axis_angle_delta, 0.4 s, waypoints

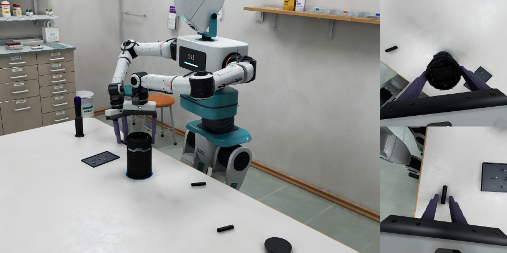R 352 -282 18, -4 22 -98, 99 15 0, 34. L 439 56 156, 2 -1 -100, 86 -52 2, 104. Base. Camera 1179 1447 805, -55 -76 -35, -82 57 4

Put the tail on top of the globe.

right position: 0.0 0.0 0.0
left position: 0.0 0.0 -1.0; rotation: 0.57 -0.76 0.32 0.1; gripper: 9.4
base: 0.0 0.0 0.0
